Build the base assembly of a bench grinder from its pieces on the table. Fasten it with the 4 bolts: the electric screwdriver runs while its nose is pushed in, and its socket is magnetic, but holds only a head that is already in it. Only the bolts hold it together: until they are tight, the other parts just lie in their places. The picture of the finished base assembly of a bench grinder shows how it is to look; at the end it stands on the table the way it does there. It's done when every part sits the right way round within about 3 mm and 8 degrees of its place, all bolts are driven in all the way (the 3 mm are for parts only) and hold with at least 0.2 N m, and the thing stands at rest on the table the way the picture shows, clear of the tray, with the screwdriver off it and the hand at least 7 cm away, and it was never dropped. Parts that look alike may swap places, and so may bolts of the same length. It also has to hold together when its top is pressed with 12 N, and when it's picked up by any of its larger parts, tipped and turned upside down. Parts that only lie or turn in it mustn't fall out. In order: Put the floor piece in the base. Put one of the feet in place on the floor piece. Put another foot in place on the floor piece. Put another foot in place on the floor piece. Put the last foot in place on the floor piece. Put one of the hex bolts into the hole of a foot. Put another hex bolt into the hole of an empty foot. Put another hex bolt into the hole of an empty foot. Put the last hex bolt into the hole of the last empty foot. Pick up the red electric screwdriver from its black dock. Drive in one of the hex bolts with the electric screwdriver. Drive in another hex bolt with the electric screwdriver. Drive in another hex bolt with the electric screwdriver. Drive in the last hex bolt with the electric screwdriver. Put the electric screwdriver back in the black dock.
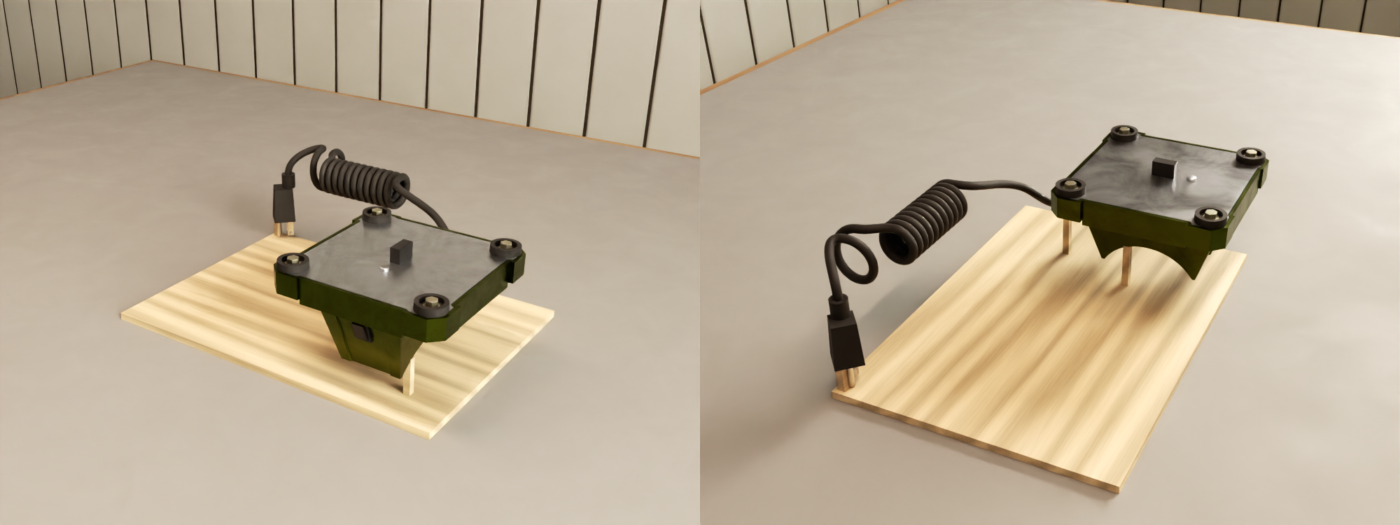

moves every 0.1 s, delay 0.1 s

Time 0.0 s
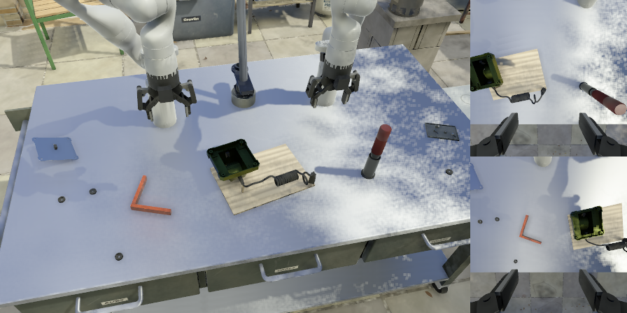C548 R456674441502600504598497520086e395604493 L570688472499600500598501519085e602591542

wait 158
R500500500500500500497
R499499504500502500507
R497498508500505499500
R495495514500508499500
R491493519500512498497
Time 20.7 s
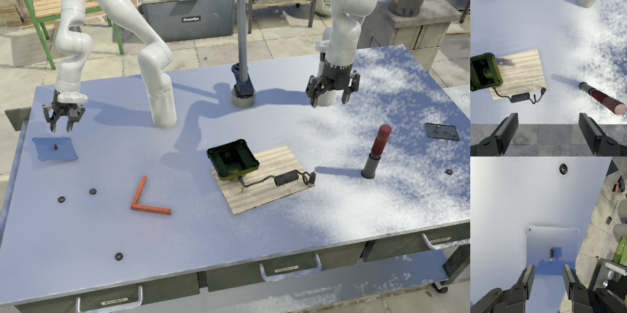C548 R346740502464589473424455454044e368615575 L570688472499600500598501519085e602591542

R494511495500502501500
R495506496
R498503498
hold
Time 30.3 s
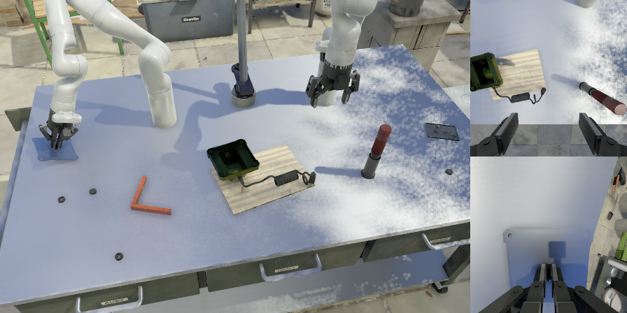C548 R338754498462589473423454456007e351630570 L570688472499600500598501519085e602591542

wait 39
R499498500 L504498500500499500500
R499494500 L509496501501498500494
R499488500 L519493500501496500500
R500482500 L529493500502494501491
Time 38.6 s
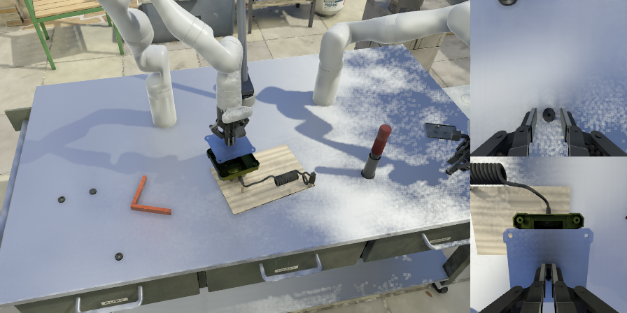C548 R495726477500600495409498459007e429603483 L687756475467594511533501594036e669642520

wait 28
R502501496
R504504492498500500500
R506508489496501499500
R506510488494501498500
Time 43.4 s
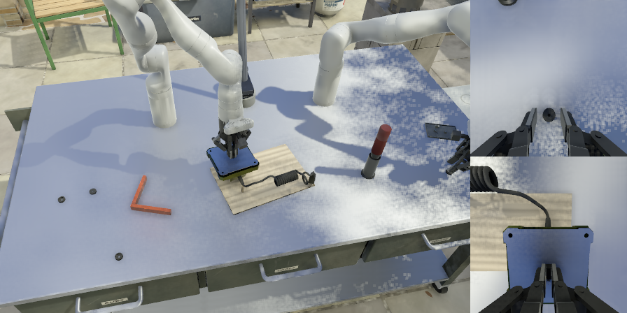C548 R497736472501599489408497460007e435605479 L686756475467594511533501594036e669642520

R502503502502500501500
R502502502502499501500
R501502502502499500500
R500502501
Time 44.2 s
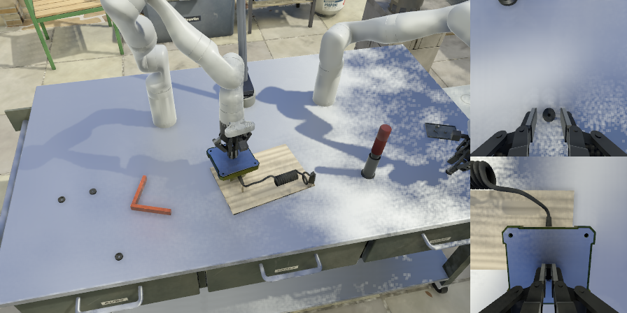C548 R498737472501600493408498460007e434607477 L687756475467594511533501594036e669642520

hold
R499502500
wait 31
R499502500501500501514
R499501500501500501513
R499500500e498502497
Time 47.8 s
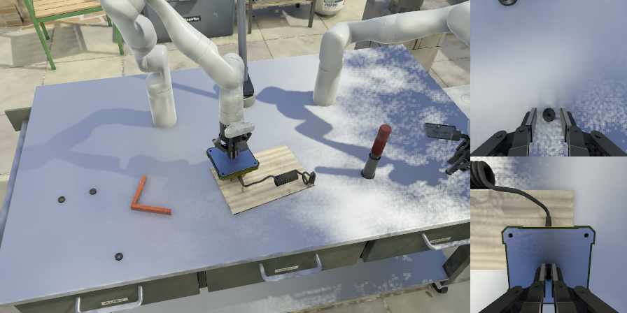C548 R498737472500600494408498460007e434607477 L687756475467594511533501594036e669642520

R500500500500500500500
hold
hold
hold
hold
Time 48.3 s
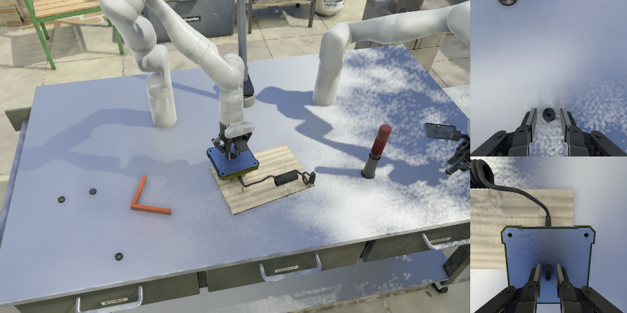C548 R497737473500600494408498460021e434608476 L687756475467594511533501594036e669642520

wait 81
L501502500
L501504499500500500496
L501507500
L501508500
L501508500
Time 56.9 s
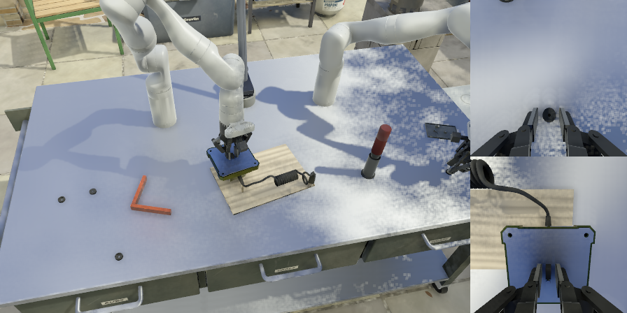C548 R497737473500600494408498460021e434608476 L687759475467594511533501594032e669644519

L500507500
L500505500
hold
L500501500
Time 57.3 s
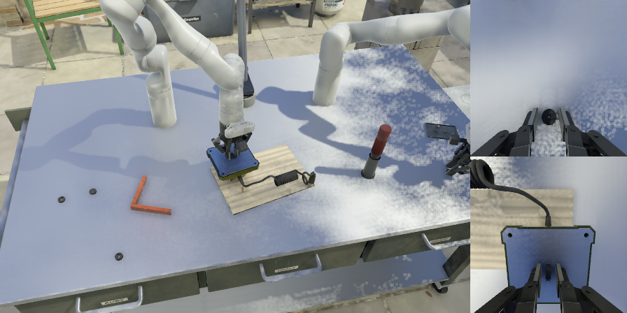C548 R497737473500600494408498460021e434608476 L687761475467594511533501594032e670645519

L500500500500500500485
hold
hold
hold
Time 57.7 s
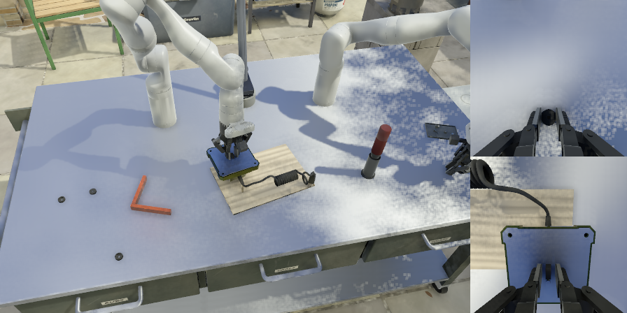C548 R497737473500600494408498460021e434608476 L687761475467594511533501594022e670645519

hold
L500500499500500500492
hold
L500500500
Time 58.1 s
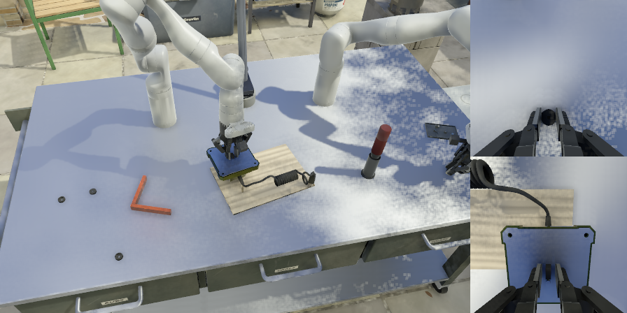C548 R497737473500600494408498460021e434608476 L687761475467594511533501594022e670645519

hold
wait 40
R500499500 L500499500
R500495500 L500496500
R500490500 L500491500
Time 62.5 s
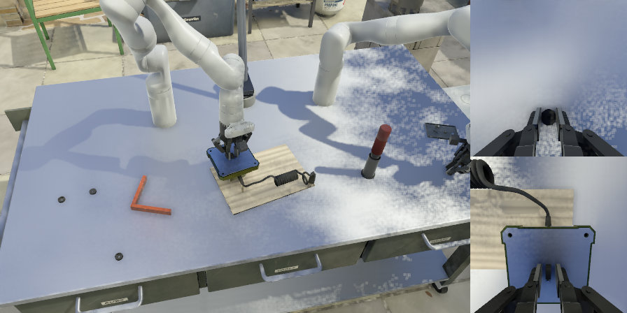C548 R497736473500600494408498460021e434607476 L687761475467594511533501594022e670645519

R500485500501502500500 L499483501500499500500
R501481499504504500504 L497476503502498501500
R502478497506507500500 L491469506504495501500
R503478495509510499500e488505493 L484466509507493501500
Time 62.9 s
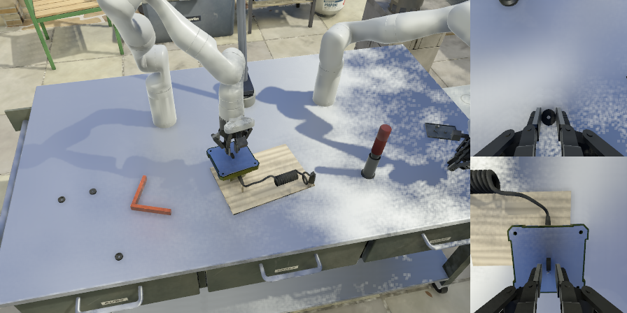C548 R498729472500600497407499464025e431606479 L686753476467594511530499595022e667639520

R504480495511513498500 L476464512509490502500
R504482494513514498500 L469465513511488503500
R505483494513514498500 L466466513513487504500
R505483492513515497504 L464465511513487504500
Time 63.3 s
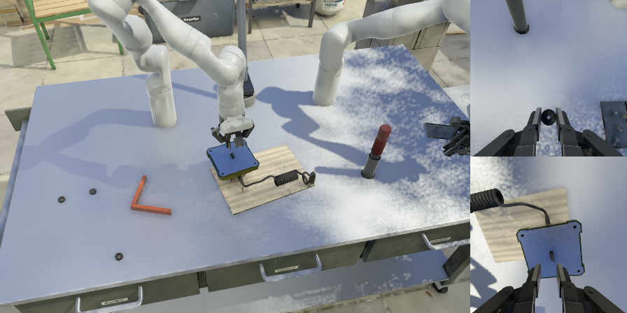C548 R500720470504599512402506482025e426609475 L675738482462591518515487598022e660630521

R506484492513515496500 L464466511513486505500e482484497
R506484492513515495500 L461466510512486506500
R507483493512515495500 L460467507512486507500
R507482492512515494500e483511490 L460467505512486507500
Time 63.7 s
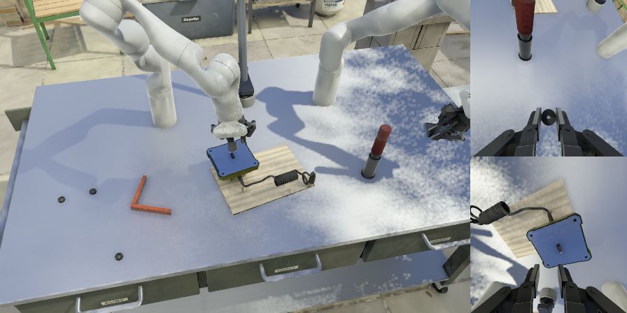C548 R503712467514595528401513505029e421612471 L658723486452584525497470595022e653622521

R507482492512515493500 L459468503512486508500
R506484491511515493505 L458469502511486508500
R508483492510515492500 L457471500510487509500
R508483492510515492500 L457472499510486509500
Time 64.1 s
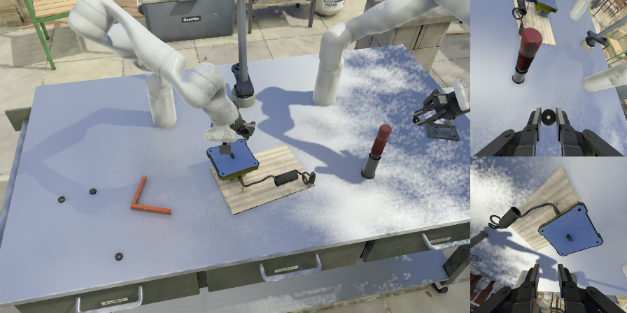C548 R507704463530588537406520529034e413615469 L640709488439574527482453587022e647617522

R508483491510515491500 L456473498510486510500
R508483491509515490500 L456473496509486511500
R507483490509515490500e474508501 L455475495508486511500
R507483491508514489500 L455475494507485511500
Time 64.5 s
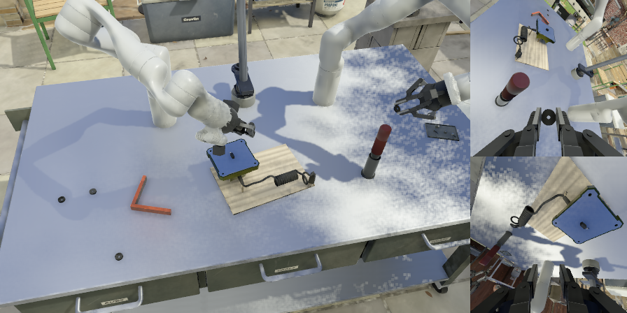C548 R511696459549577539418526552034e404618469 L621697487424561523474439574022e643613525

R507483490507515489500 L454476492507485511500
R507483489506515489500 L455477491507486512500
R507484490506515489500 L454478489506486512500
R507485490506515488500 L454479487505485512500
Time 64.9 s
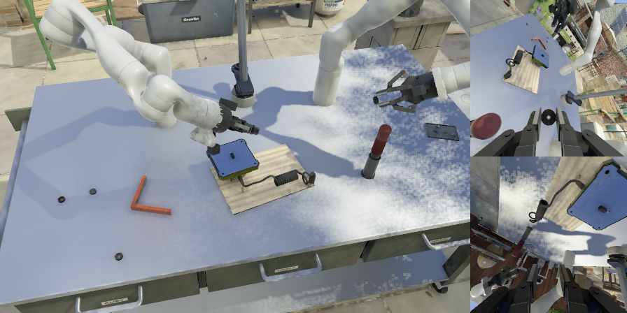C548 R514688453568565534436531570034e394620472 L601686483412546513470427561022e638607528

R507484490505515487500 L453481485504485512500e485488508
R507484488504515487500 L454484484504485513500
R508485488503515488500e472515503 L455486482503485513500
R509487489502514488500 L456488480503485513500
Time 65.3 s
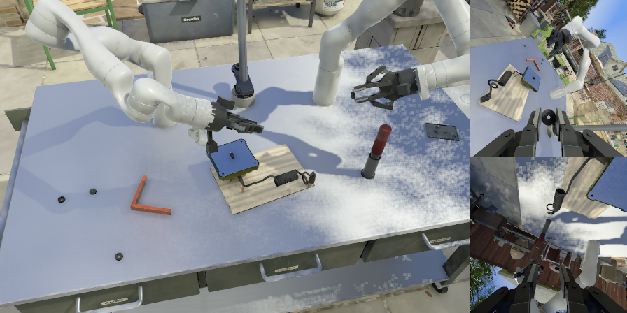C548 R518680448585549521459535584034e383624474 L581678477404529497473417549022e632603531

R512489491501512490500 L455490478502485513500
R514493493501509492500 L455492476502485513500
R516495498501506495500 L456495474501484513500
R515498499500503497500 L458498471500485513500e507508490
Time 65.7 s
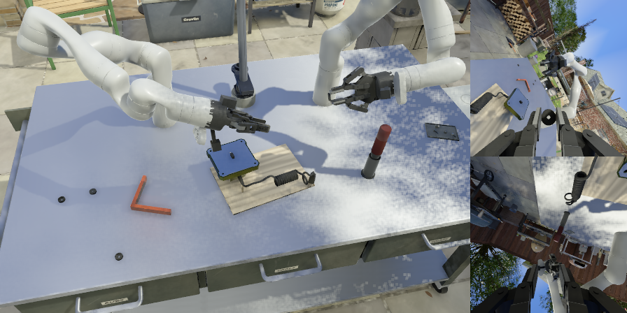C548 R522676444592537508477537590034e378630472 L562673466403511478480411541022e629603529

R514498503 L463503470500485512500e522517486
R509500501 L468506470500486511500e529525480
L470508472499487510500
L471509475499489509500
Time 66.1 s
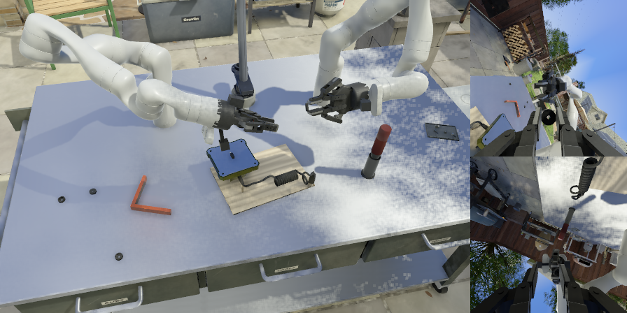C548 R527675444593536507479537590034e380631470 L547673453409495460488408538022e637612520

R500500500 L474509481500492506500
L479507487500494504500e497516477
L485504493
L490502497
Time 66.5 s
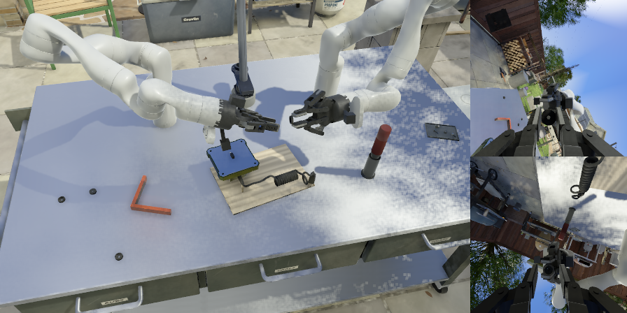C548 R527675444593536507479538590034e380631470 L537675446414487451492408538022e636619510

L496500498
hold
L500500500
hold
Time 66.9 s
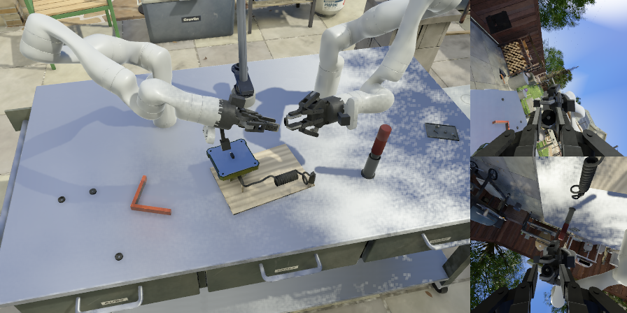C548 R527675444593536507479538590034e380631470 L535675445414487450492408538022e635619509

hold
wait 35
R502500500
R504500501
R508500502
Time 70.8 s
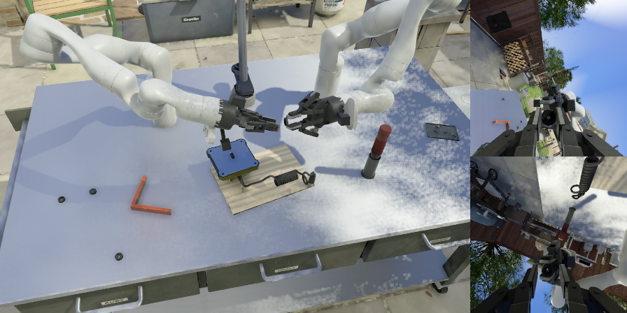C548 R528675444593536507479538590034e381631469 L535675445414487450492408538022e635619509

R511499502
R512499502
R509499501500501500500
R506500501
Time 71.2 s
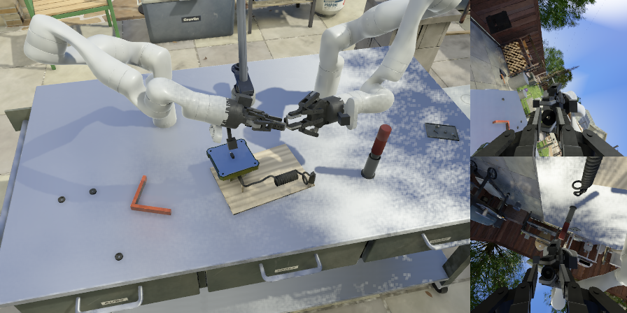C548 R532675445593536507479538590034e384630468 L535675445414487450492408538022e635619509

hold
R502500501
hold
hold
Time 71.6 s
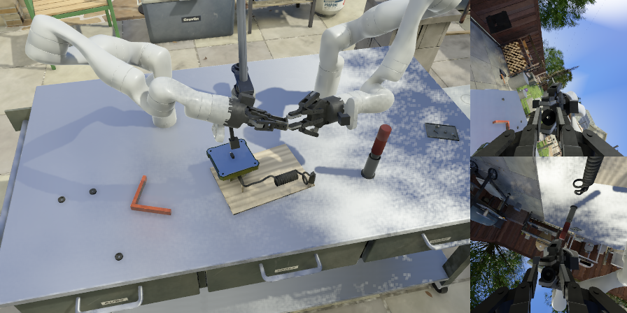C548 R534675445593536506479538590034e385630467 L535675445414487450492408538022e635619509

R500500500500500500484
hold
hold
hold
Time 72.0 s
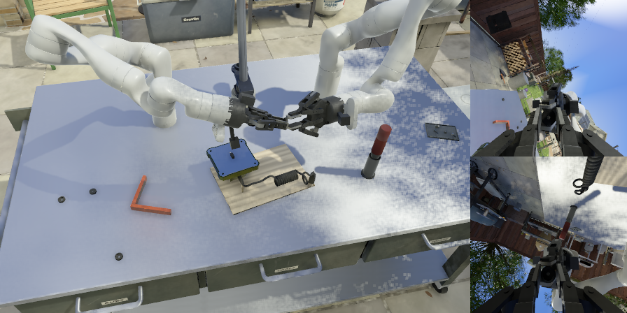C548 R533675445593536506480538590023e385630467 L535675446414487450492408538022e635619509

R500500500
hold
R500500500500500500492
hold
hold
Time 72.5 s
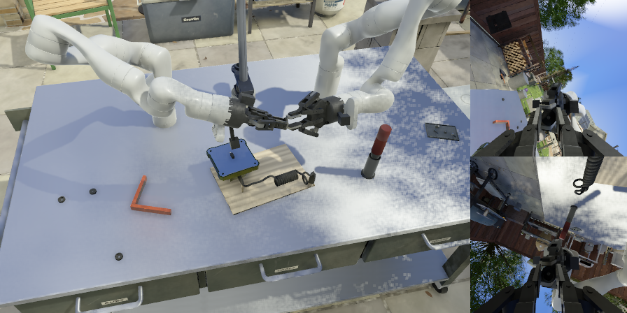C548 R534675445593536506480538590022e385630467 L535675446414487450492408538022e635619509

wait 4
L500500500500500500514
L500500500500500500511
hold
hold
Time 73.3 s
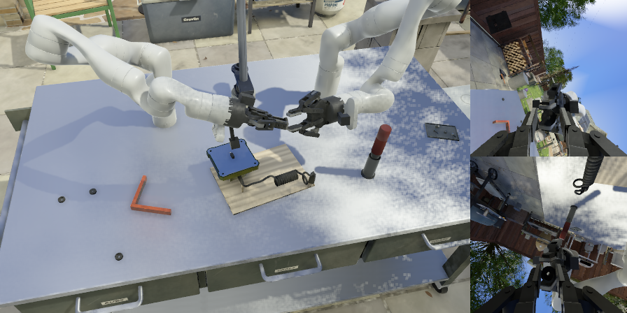C548 R534675445593536506480538590022e385630467 L535675445414487450492408538033e635619510

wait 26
R498500500 L502500500
R494500499500500501500 L506500501
R491503500500500503500 L513500502
R489506501499500506500 L518500503500500499500
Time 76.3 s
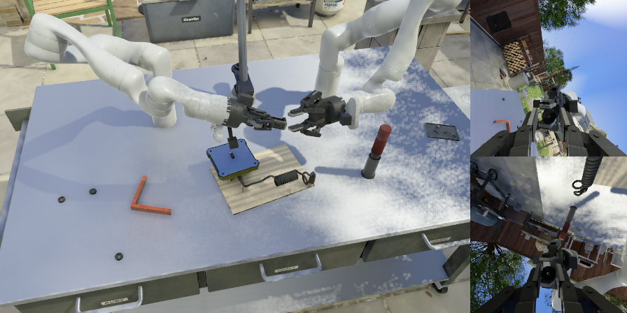C548 R531676445593537506479537590022e384628469 L537675446414487450492408538033e636618511

R488510504498500510500 L522499504499501497500
R489514506497501514500 L524498505498502494500
R492517509497501516500 L523498504498502490500
R495520509496502518500 L520497504497503487500
